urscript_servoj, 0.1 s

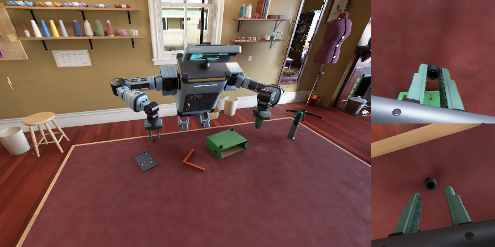R joints 97 92 -85 137 -103 77 -131, 318 -390 42, 1 0 -100, 3 100 0, 36. L joints 98 53 -62 114 -98 105 -35, 470 267 126, -1 0 -100, 100 -3 -1, 19. Torso joints 361. Base. Camera 1260 -399 688, -84 20 -51, 23 97 0
servoj([1.6873, 1.6033, -1.4810, 2.3878, -1.8062, 1.3415, -2.2943]) # right
rq_move(172) # right
servoj([1.7186, 0.9203, -1.0827, 1.9876, -1.7044, 1.8251, -0.6031]) # left
rq_move(210) # left
set_torso([0.361])
set_base([0.000, 0.000, 0.0000])

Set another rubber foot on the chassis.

servoj([1.6949, 1.6081, -1.4740, 2.3914, -1.7960, 1.3467, -2.2973]) # right
servoj([1.8256, 0.7895, -1.1950, 1.8926, -1.6953, 1.7915, -0.5453]) # left
rq_move(215) # left
set_torso([0.358])
